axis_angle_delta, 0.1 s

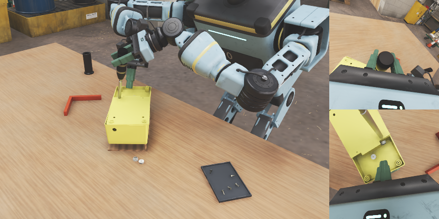R 491 -194 126, 40 22 -89, 48 -88 0, 0. L 586 -136 271, 68 -61 -41, -58 -79 20, 32. Base. Camera 1160 668 656, -61 -61 -51, -71 70 0

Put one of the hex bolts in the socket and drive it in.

right position: 0.0 0.0 -0.1; rotation: -0.16 0.20 -0.97 0.1
left position: 0.1 0.0 -0.4; rotation: -0.27 0.95 -0.14 1.3; gripper: 0.0
base: 0.0 0.0 0.0
